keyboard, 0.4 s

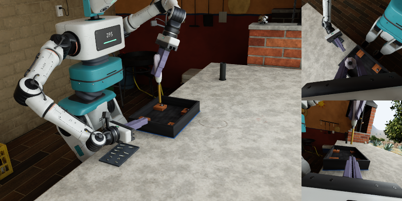R -60 556 1139, 66 8 74, 75 0 -67, 2. L 2 373 1234, -39 91 -16, -37 1 93, 28. Base. Camera 637, -2 38 93, 100 5 0

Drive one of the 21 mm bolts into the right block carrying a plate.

R> x2 L> a48 f2 s70 k1 q19 x28
